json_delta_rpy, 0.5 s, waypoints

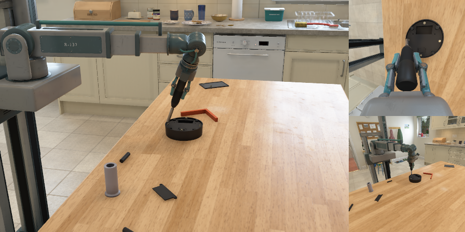R 570 202 190, -36 23 -90, 93 14 -34, 33. Base. Camera 945 -1278 674, -24 90 -36, 97 25 -2

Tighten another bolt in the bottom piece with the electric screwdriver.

{"arm": {"position": {"x": 3.4, "y": -4.5, "z": 27.7}, "rotation": {"roll": -6.5, "pitch": -0.9, "yaw": -12.5}, "grip": 0.01}, "base": {"forward": 0.0, "left": 0.2, "turn_left": 0.0}}
